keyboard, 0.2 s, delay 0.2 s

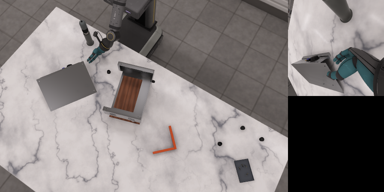R -325 1236 638, -70 14 -70, -15 93 33, 36, tips 12 15 104, 17 64 106, 4 64 106. Base. Camera 2072, 0 95 32, 100 0 0

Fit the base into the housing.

> x1
